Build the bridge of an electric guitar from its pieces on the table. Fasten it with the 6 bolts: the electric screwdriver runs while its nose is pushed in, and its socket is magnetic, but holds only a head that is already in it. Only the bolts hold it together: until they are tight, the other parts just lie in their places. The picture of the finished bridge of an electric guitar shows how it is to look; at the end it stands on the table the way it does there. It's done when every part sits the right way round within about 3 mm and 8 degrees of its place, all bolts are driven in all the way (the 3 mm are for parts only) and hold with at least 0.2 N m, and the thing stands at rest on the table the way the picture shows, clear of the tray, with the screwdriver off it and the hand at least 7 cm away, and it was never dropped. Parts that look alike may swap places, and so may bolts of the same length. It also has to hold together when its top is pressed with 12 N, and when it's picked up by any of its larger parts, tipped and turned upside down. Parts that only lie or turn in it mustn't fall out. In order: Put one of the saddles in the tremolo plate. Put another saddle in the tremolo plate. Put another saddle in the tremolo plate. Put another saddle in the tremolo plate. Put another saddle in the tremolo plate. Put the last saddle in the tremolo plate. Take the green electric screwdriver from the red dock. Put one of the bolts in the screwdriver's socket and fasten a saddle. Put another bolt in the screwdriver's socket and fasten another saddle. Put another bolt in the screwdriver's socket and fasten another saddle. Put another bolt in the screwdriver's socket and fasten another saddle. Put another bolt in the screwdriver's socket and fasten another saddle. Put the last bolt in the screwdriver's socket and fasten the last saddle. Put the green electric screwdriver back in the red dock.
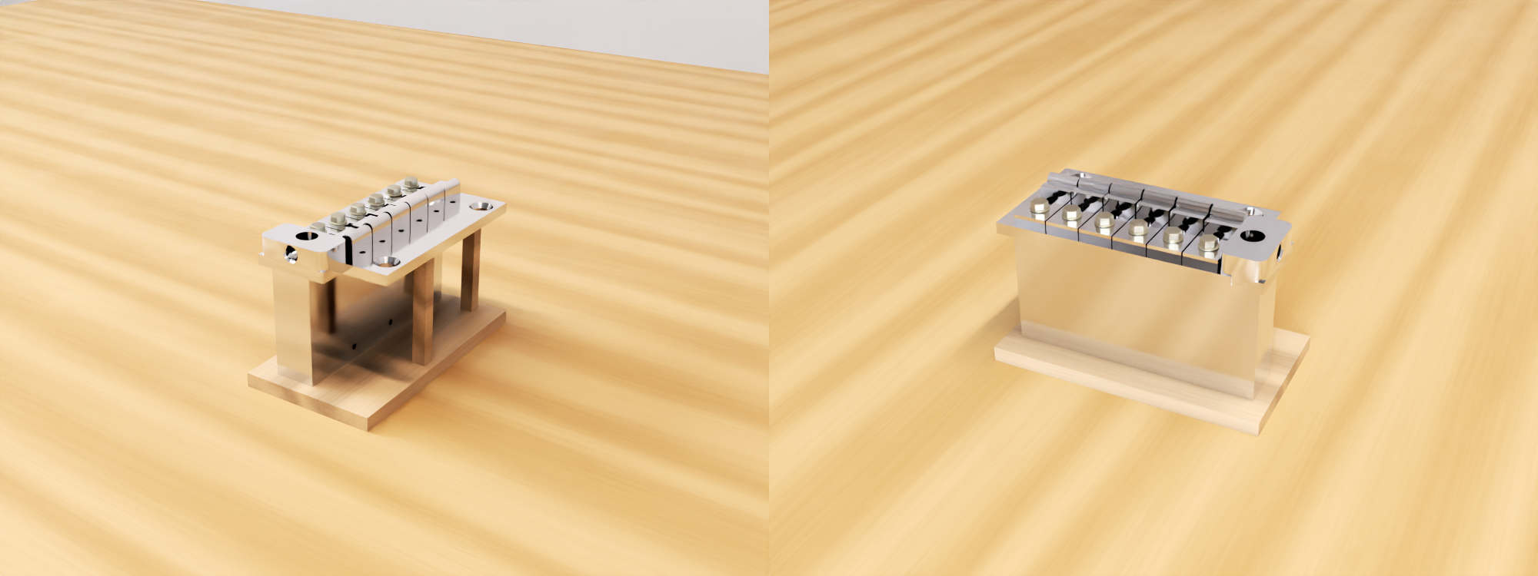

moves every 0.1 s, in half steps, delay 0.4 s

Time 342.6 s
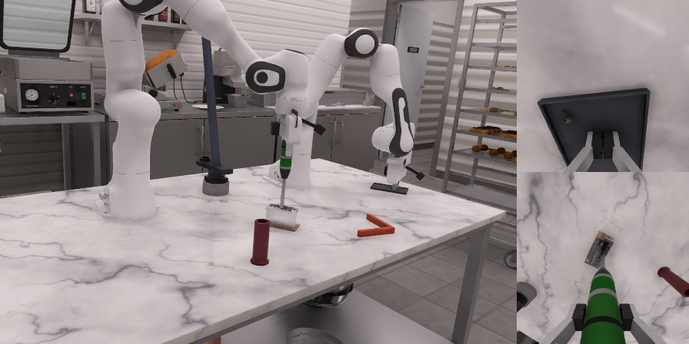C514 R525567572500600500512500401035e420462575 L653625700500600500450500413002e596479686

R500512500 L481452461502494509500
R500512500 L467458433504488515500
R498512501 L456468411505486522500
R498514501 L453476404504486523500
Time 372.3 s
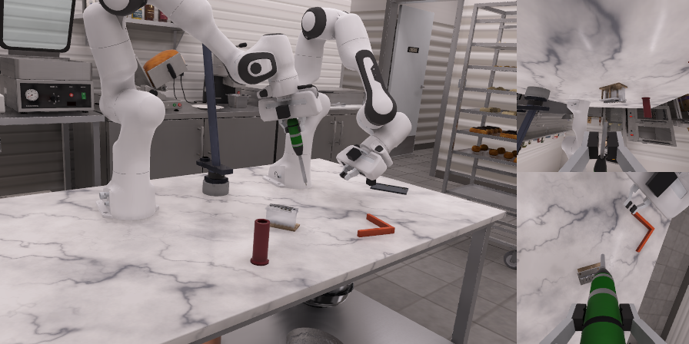C514 R530554586526596505582480446035e409463563 L578592607431566471543506410009e562465676

R489526478498500513500 L560512541509464498500
R494522490 L559510545510462499500
R499518496 L559510545510462499500
R500508500 L556512547509464498500
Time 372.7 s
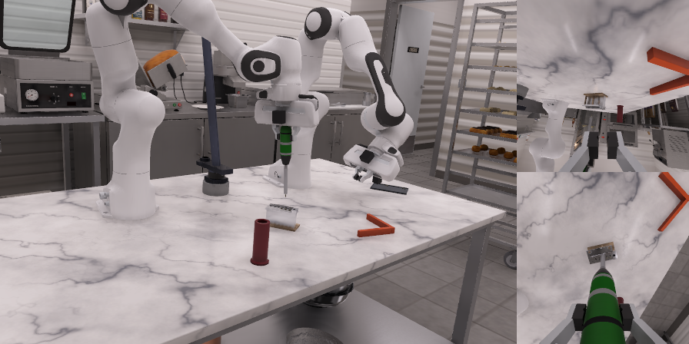C514 R524559576506600501584496446035e411463564 L592595614441569457567512426009e564465679

L554514551509464498500
R500498500 L552512556509464498500
L549512558510464499500
L546512558510464499500
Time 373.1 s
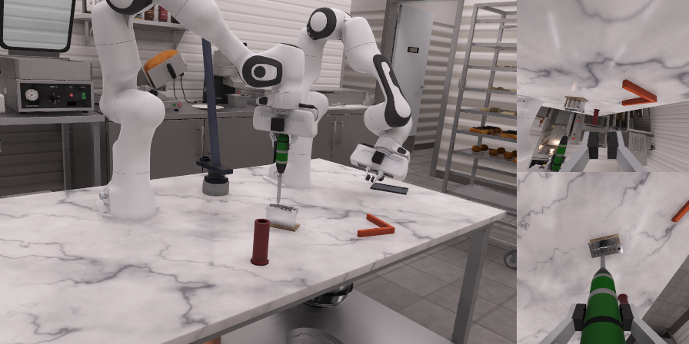C514 R522564573500600500584500446035e414462567 L605597624455572447584516449009e566464682

L546512561509462498500
L547512562509462498500
L549512564510464499500
L547512565510464499500
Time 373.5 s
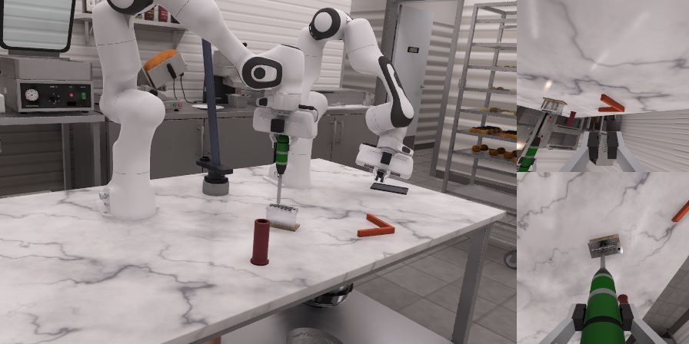C514 R522564573500600500584500446035e414462567 L616600635470576442595518474009e567464684

L547512565509462498500
L544512565509462498500
L543512563510464499500
L543512560510464499500
